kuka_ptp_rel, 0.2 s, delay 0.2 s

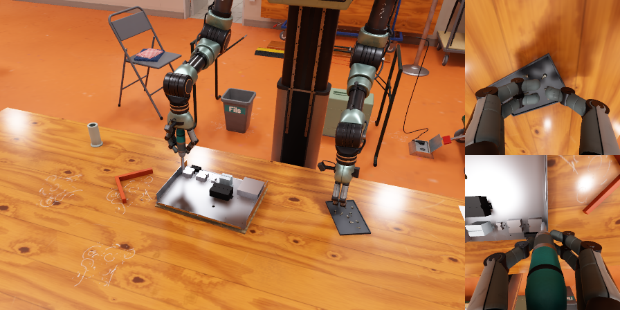R joints -7 14 93 14 -86 94, 369 -322 122, -1 -1 -100, -5 -100 1, 19, tips 0 -18 145, 12 19 146, -12 17 146. L joints -10 -5 79 -11 -63 -5, 349 221 28, 10 9 -99, -99 14 -9, 7, tips 0 13 129, 12 -11 130, -12 -11 131. Torso joints 932. Base. Camera 1317 167 827, -78 -26 -57, -32 95 2

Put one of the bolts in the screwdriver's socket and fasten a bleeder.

R: PTP_REL {A1 0.34, A2 -0.13, A3 -0.43, A4 -0.12, A5 0.07, A6 -0.11}
R: GRIP(3.9)
L: GRIP(6.7)
